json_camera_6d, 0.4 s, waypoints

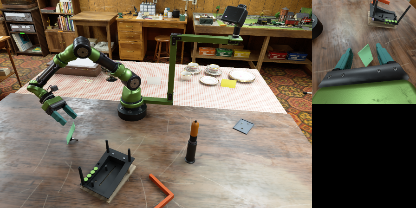R -416 71 1042, 72 69 2, -27 31 -91, 70. Camera 1515, 2 -84 -55
{"arm": {"position": [-0.416, 0.071, 1.042], "rotation": [0.635, -0.654, -0.411, -0.273, 0.308, -0.911], "gripper": 0.070}}

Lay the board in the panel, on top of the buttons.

{"arm": {"position": [-0.420, 0.089, 1.034], "rotation": [0.637, -0.719, -0.278, 0.144, 0.465, -0.874], "gripper": 0.070}}
